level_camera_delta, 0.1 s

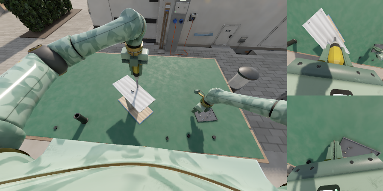R 362 636 283, -12 99 1, 77 9 63, 2. L -37 347 369, 0 100 1, 100 1 -8, 33. Base. Head 5 57. Camera 675, 0 84 55, 100 0 0

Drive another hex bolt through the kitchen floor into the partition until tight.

R449501502503485509498 L500503500500500500467 B500500500
